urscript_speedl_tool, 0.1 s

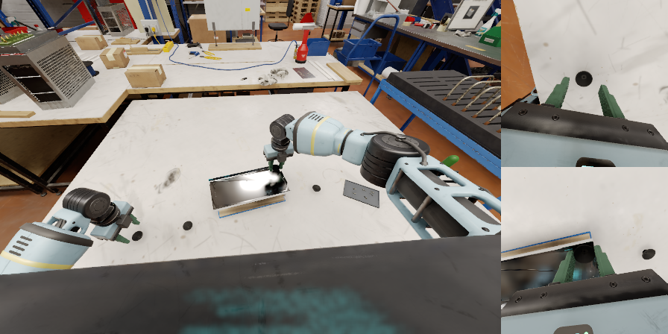R 111 552 474, -1 100 0, 96 1 27, 37. L -429 604 215, 0 100 0, 10 0 100, 56. Base. Camera 664, 0 76 65, 100 0 0

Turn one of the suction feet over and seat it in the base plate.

speedl(in_tool([-0.005, 0.001, 0.002, 0.00, 0.00, 0.00]), a=5) # right
rq_move(193) # right
speedl(in_tool([0.000, 0.000, 0.000, 0.00, 0.00, 0.00]), a=5) # left
rq_move(126) # left
set_base([0.000, 0.000, 0.00])
